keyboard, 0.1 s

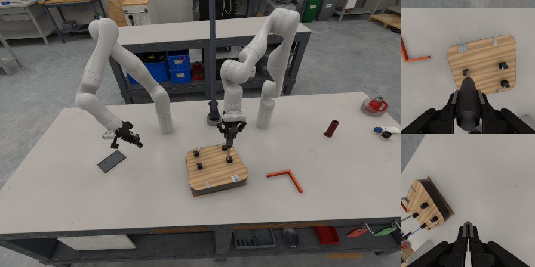R -358 728 669, 46 89 1, -82 42 38, 2. L 107 646 636, 0 100 -3, -100 0 -2, 30. Camera 929, -3 71 71, 100 5 0

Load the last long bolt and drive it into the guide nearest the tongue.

R> d5 f1 s2 k3 q5 l1 x2 L> x11
